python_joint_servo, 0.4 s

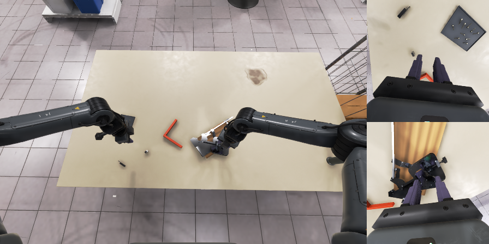R joints 72 39 -112 97 -58 -18 -2, 403 -218 92, 0 -1 -100, -53 -84 0, 38. L joints 83 47 -118 103 -58 -12 64, 419 272 149, 0 0 -100, 98 17 0, 30. Torso joints 546. Base. Head 0 69. Camera 216 0 893, 36 0 -93, 0 -100 0
right.servo_j([1.248, 0.684, -1.956, 1.697, -1.013, -0.321, -0.034])
right.gripper.move(0.038)
left.servo_j([1.452, 0.824, -2.058, 1.797, -1.017, -0.201, 1.110])
left.gripper.move(0.030)
torso.move(0.546)
base.move(0.000, 0.000, 0.000)
head.move(0.001, 1.202)

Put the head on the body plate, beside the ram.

right.servo_j([1.255, 0.438, -1.951, 1.515, -1.046, -0.259, -0.218])
right.gripper.move(0.032)
left.servo_j([1.453, 0.826, -2.058, 1.797, -1.017, -0.200, 1.110])
head.move(0.002, 1.201)
